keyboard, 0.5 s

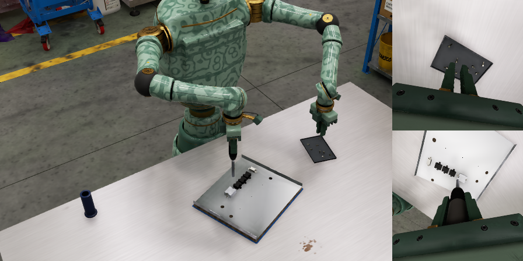R 68 1140 1267, 1 100 1, 0 1 -100, 29. L 438 1304 1518, 0 100 0, 50 0 -87, 12. Base. Camera 1380, -4 64 77, 100 5 0

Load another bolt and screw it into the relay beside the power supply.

R> x29 L> f39 w1 x3
